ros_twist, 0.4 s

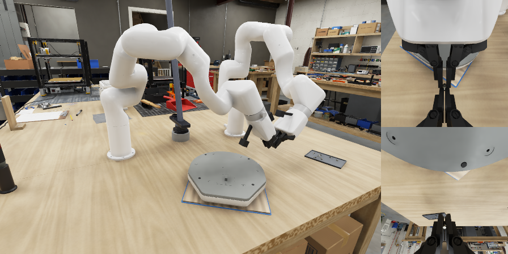R 436 193 126, 0 56 -83, -100 0 0, 6. L 436 243 115, 0 -71 -70, -100 0 0, 2. Camera 978 -419 456, -84 41 -34, 43 90 2

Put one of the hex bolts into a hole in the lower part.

right_twist: {linear: {x: 0.000, y: 0.000, z: 0.000}, angular: {x: 0.00, y: 0.00, z: 0.00}}
right_gripper: {position: 0.004}
left_twist: {linear: {x: 0.000, y: 0.000, z: 0.000}, angular: {x: 0.00, y: 0.00, z: 0.00}}
left_gripper: {position: 0.017}
